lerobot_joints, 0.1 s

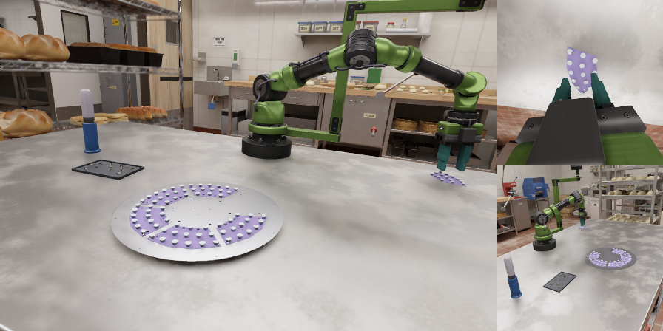R joints -62 66 62 71 -83 85 77, -23 545 38, -1 4 -100, 33 -94 -4, 41. Camera 933 319 263, -88 -36 -30, -39 92 5
{"j1.pos": -61.6, "j2.pos": 66.4, "j3.pos": 61.6, "j4.pos": 70.6, "j5.pos": -82.5, "j6.pos": 84.7, "j7.pos": 77.3, "grip.pos": 43}

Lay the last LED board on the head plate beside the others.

{"j1.pos": -62.4, "j2.pos": 66.6, "j3.pos": 61.1, "j4.pos": 69.1, "j5.pos": -82.6, "j6.pos": 88.0, "j7.pos": 75.3, "grip.pos": 78}
